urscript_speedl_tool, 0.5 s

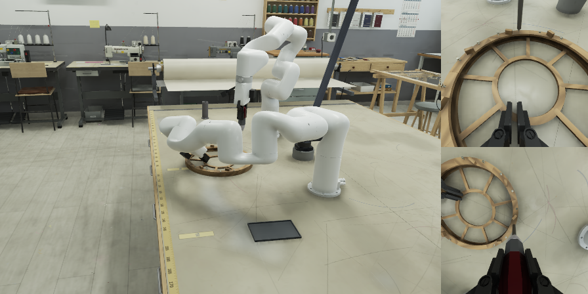R 110 442 1612, -2 100 1, 38 -1 93, 32. L -62 611 1477, 53 70 48, 67 0 -74, 7. Camera 645, 1 35 93, 100 -2 0

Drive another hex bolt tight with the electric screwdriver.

speedl(in_tool([-0.001, 0.005, 0.004, 0.00, 0.00, 0.00]), a=5) # right
rq_move(255) # right
speedl(in_tool([0.000, 0.000, 0.000, 0.00, 0.00, 0.00]), a=5) # left
rq_move(231) # left
